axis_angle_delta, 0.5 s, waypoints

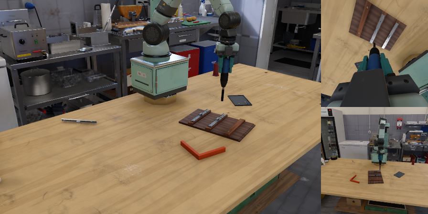R 400 49 253, 0 0 -100, -66 -75 0, 35. Camera 1220 -1065 647, -69 60 -40, 66 75 0

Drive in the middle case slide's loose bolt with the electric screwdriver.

position: 2.0 -2.4 -5.0; rotation: -0.06 -0.05 -1.00 4.4; gripper: 0.0
